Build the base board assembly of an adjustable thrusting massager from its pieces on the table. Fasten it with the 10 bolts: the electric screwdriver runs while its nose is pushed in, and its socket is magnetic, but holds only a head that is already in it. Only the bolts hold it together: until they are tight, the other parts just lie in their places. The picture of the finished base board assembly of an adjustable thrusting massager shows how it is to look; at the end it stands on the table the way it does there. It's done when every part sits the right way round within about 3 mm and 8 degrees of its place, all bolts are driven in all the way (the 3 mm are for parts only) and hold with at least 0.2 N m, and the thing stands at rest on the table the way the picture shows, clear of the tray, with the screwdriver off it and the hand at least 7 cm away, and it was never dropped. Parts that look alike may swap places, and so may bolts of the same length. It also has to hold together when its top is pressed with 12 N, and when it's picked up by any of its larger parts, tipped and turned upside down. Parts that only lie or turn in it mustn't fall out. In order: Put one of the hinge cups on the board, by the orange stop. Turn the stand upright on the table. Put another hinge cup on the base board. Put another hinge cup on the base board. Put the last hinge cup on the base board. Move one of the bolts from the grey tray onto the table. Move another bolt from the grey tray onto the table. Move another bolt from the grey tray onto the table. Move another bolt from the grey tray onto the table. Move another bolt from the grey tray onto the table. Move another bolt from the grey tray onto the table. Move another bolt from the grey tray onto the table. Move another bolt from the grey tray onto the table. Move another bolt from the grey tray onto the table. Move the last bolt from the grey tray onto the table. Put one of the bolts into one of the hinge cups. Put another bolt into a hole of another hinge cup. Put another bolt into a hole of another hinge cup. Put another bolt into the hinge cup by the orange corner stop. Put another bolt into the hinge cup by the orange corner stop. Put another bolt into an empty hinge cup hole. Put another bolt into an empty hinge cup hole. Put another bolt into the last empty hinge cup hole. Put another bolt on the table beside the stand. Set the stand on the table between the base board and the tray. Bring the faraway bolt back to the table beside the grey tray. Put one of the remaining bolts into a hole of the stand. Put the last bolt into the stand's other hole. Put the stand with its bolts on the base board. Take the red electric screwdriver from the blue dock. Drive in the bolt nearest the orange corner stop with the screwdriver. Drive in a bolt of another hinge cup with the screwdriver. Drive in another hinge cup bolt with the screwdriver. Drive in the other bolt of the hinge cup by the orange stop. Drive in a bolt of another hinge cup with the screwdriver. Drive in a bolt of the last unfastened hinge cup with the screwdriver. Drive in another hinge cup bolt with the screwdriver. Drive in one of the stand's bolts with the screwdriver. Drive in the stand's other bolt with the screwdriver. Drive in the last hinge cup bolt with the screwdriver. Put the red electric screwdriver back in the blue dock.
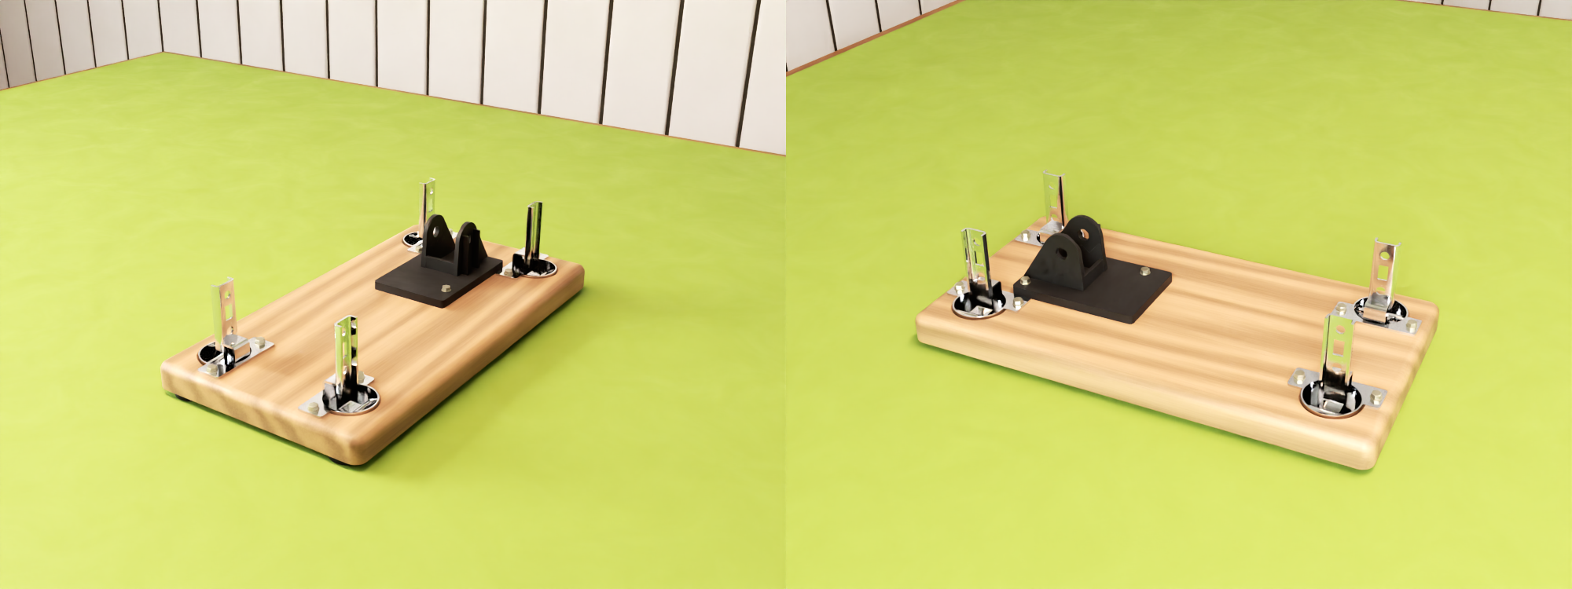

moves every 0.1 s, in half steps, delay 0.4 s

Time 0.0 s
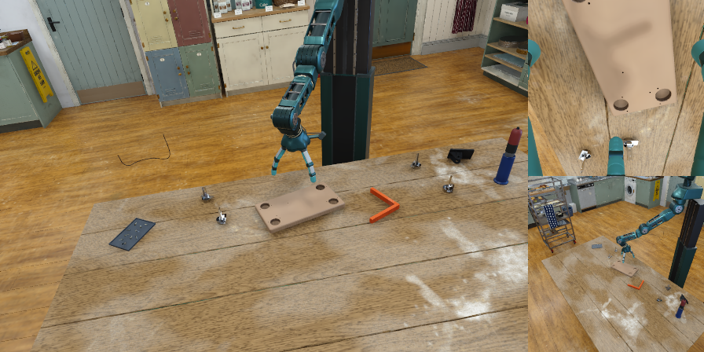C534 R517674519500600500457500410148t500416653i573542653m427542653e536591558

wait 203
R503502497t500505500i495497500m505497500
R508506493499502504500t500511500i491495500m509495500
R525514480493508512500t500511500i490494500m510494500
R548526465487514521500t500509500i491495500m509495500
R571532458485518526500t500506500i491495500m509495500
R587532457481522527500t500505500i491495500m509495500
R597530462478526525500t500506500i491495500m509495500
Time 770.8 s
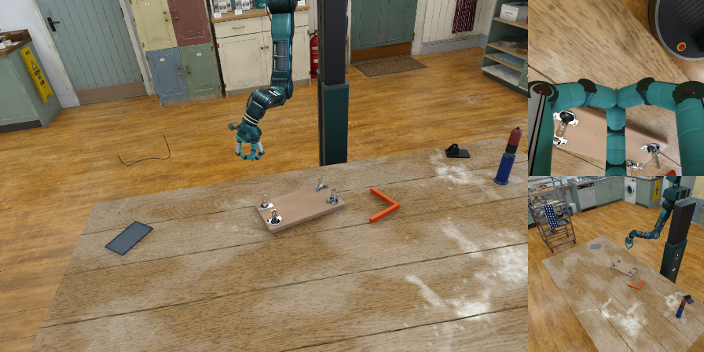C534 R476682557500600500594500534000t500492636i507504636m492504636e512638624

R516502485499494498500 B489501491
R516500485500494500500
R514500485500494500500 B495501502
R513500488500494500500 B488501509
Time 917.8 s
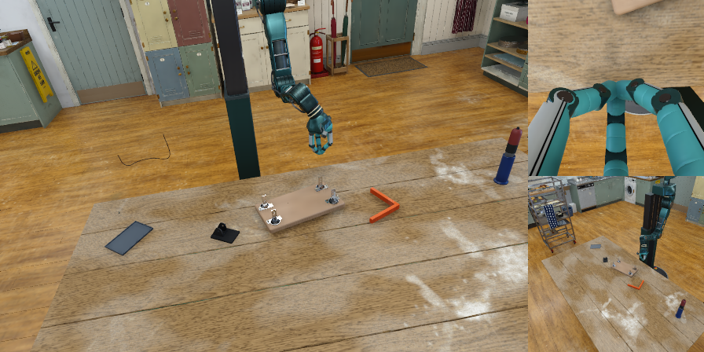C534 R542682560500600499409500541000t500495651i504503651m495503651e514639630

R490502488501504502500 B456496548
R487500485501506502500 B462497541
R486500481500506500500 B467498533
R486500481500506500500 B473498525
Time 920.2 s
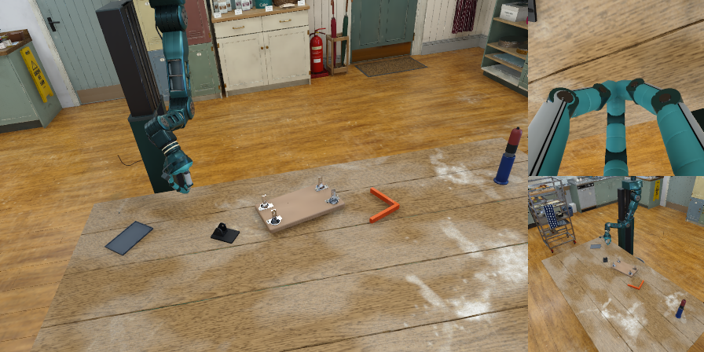C534 R407682513500600500429500570000t500495651i504503651m495503651e408636591

R524500503500494500500 B454505447
R532500503500494500500m514492490 B460504456
R535498500500492500500 B468503466
R537498499500490500500 B477503477
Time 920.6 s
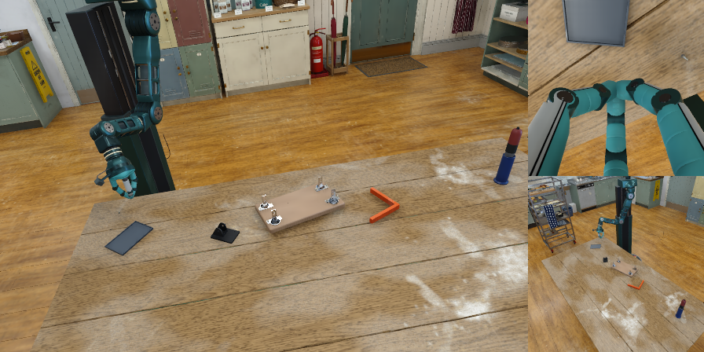C534 R358682514500600500446500584000t500495651i504503651m495503651e374637590

R537500499500492500500 B486502486
R539502499501492502500 B494502495
R533502498501492502500 B504502494
R514500498500496500500 B514502482
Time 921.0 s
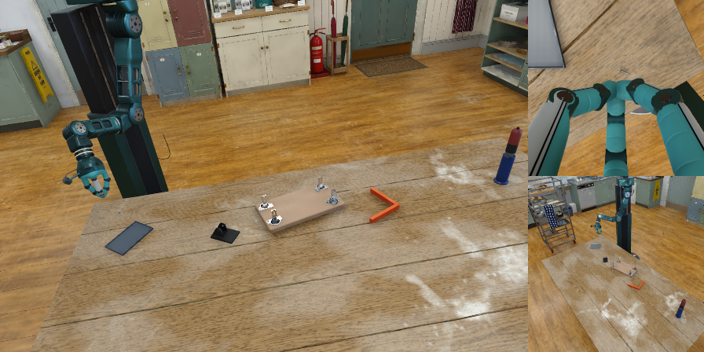C534 R333682519500600500452500588000t500495651i504503651m495503651e353637593

R487500500500504500500 B524501464
R463500503500512500500 B533500446
R454500506500514500500 B541499434
R459500508500512500500 B548498426
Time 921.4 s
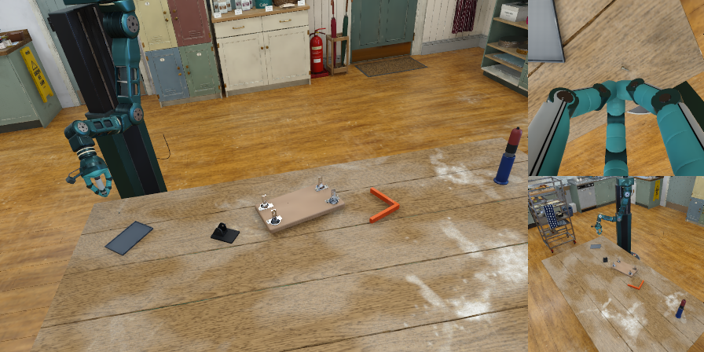C534 R338682519500600500448500586000t500495651i504503651m495503651e352638595

R466500510500510500500 B553497419
R474500510501508502500 B557495414
R479502506501506502500 B560494411
R487502504 B561494413
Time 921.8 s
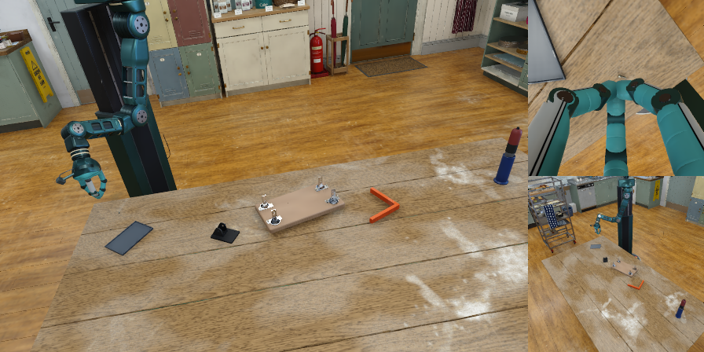C534 R330682517500600500467500594000t500495651i504503651m495503651e359637589

R496500499 B560494417
R500500494 B557494421
R505500490500498500500 B552494428
R510500486500496500500 B547495438
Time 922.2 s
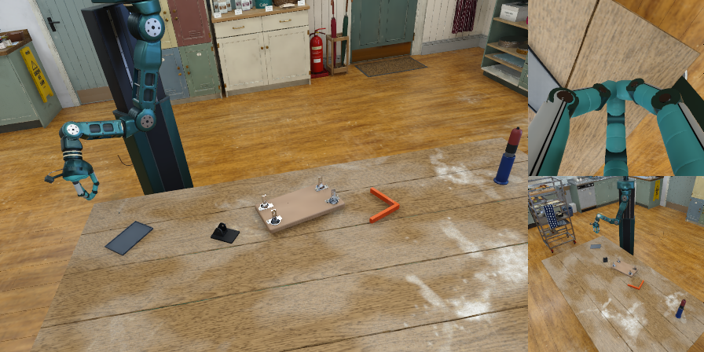C534 R323682517500600500495500600000t500495651i504503651m495503651e370637578

R515500481500492500500 B540496450
R520500475500490500500 B532496461
R522500475500490500500 B522497473
R525500473499490498500 B512497489
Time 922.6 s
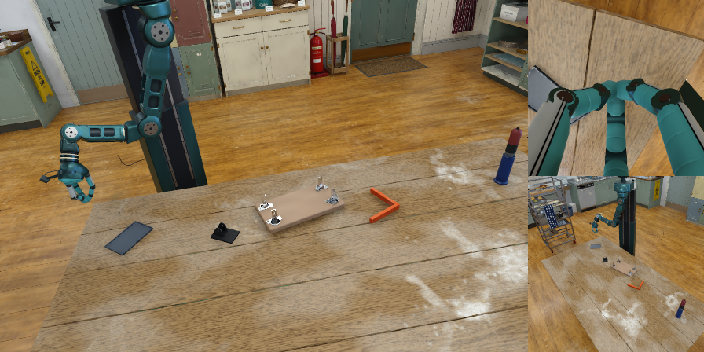C534 R321682513500600500517500599000t500495651i504503651m496503651e380637563

R529500470498488499500
R524498476498490501500
R517498487500494500500
hold
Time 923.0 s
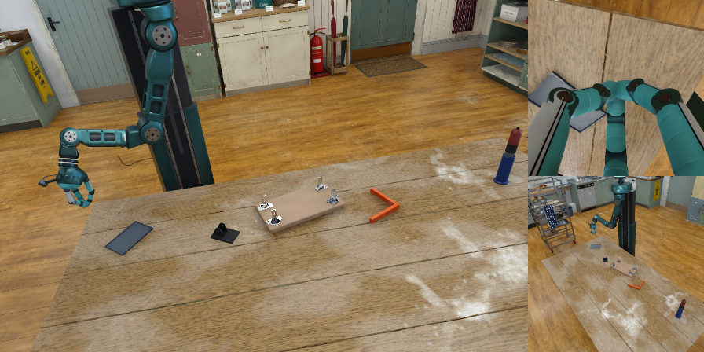C534 R324682505499600501521499598000t500495651i504503651m496503651e385637551

hold
hold
hold
hold
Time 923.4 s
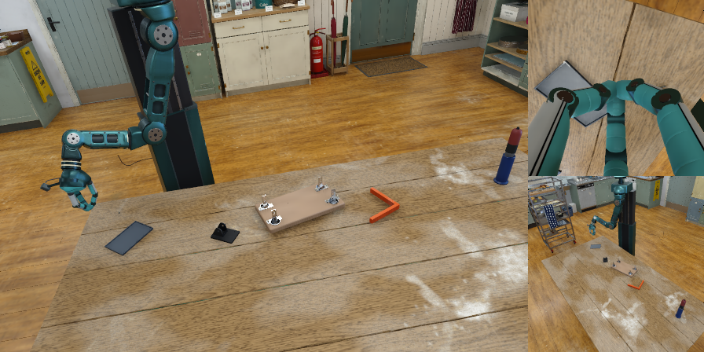C534 R329682500500600500514500599000t500495651i504503651m496503651e388637549

R500500500
hold
R500500500 B500500500
hold
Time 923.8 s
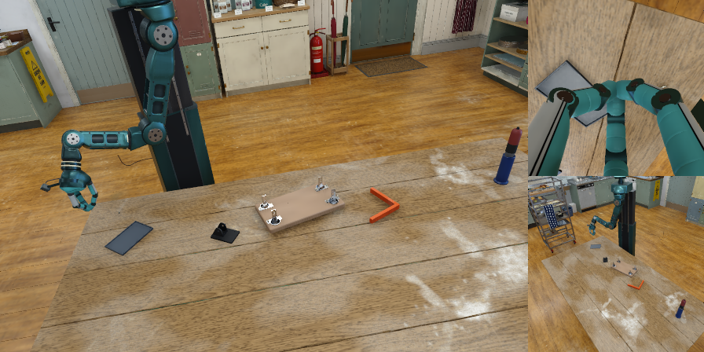C534 R329682500500600500515500599000t500495651i504503651m496503651e388637549

hold
hold
hold
R502500499500498500500
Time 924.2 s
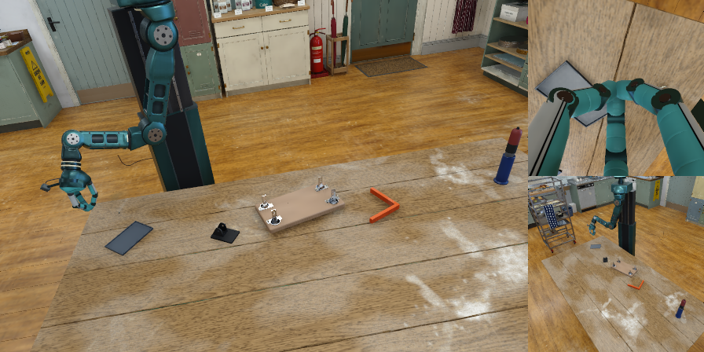C534 R329682500500600500515500599000t500495651i504503651m496503651e388637549

R502504499500494500500
R504512501500484500500
R509522503500466500500
R516532504500452500500
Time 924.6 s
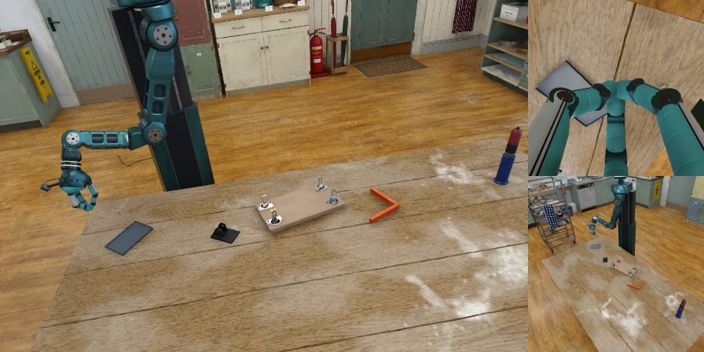C534 R329682500500600500515500599000t500495651i504503651m496503651e388637549

R518540505500442500500
R520544504500436500500
R520544504499434498500
R520544504499434498500
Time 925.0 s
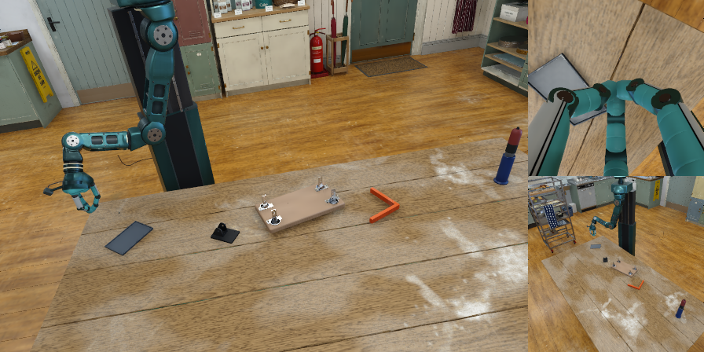C534 R330686501500600500496500600000t500495651i504503651m496503651e387637549

R520544504500434500500
R520540504500434500500
R521538506500438500500
R516532506500448500500
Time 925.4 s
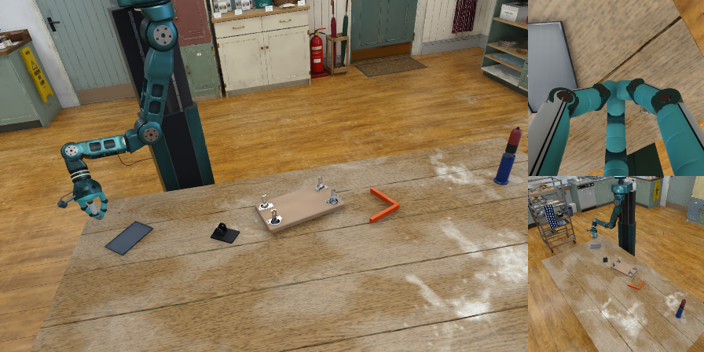C534 R335695502500600500450500587000t500495651i504503651m496503651e385636548

R512526505500464500500
R505518503500480500500
R502516501
R501514502
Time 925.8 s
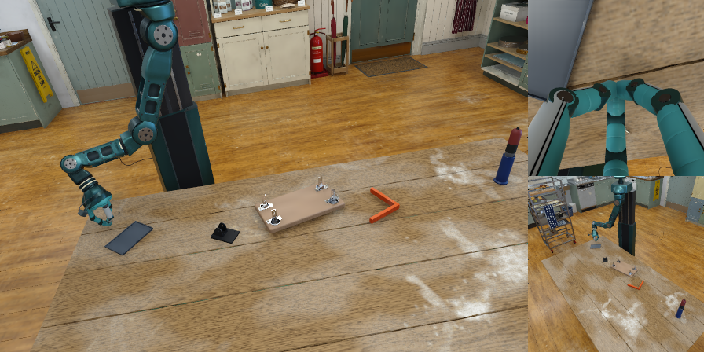C534 R339704503499600500416500555000t500495651i504503651m496503651e381634545

R501510502
R500506500
hold
Rt500509494i487492491m513492491
